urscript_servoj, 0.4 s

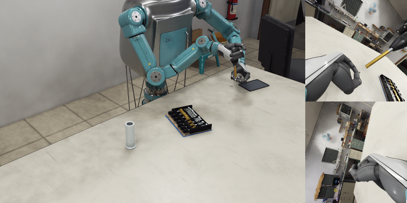R joints 37 -2 -48 110 -40 -63 164, 576 39 317, 73 62 28, 67 -61 -41, 0, tips 36 63 103, 20 34 72, 5 33 71. L joints 34 52 -54 110 47 -13 88, 495 95 107, 6 -95 -32, -99 -10 14, 0, tips 18 -41 105, 19 -53 107, 6 -45 63. Torso joints 262. Base. Camera 1350 -1232 823, -65 58 -48, 67 75 0
servoj([0.6387, -0.0355, -0.8303, 1.9248, -0.6924, -1.0944, 2.8704]) # right
rq_move(255) # right
set_thumb([0.036, 0.063, 0.103]) # right
set_index([0.020, 0.034, 0.072]) # right
set_middle([0.005, 0.033, 0.071]) # right
servoj([0.5876, 0.8998, -0.9354, 1.9219, 0.8130, -0.2254, 1.5347]) # left
rq_move(255) # left
set_thumb([0.018, -0.041, 0.105]) # left
set_index([0.019, -0.053, 0.107]) # left
set_middle([0.006, -0.045, 0.063]) # left
set_torso([0.262])
set_base([0.000, 0.000, 0.0000])

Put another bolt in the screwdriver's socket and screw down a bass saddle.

servoj([0.6392, -0.0373, -0.8297, 1.9262, -0.6888, -1.1000, 2.8656]) # right
set_thumb([0.034, 0.065, 0.101]) # right
set_index([0.022, 0.045, 0.056]) # right
set_middle([0.006, 0.044, 0.056]) # right
servoj([0.5200, 0.8522, -0.8381, 1.9488, 0.7538, -0.2761, 1.5825]) # left
set_thumb([0.019, -0.048, 0.101]) # left
set_index([0.020, -0.047, 0.103]) # left
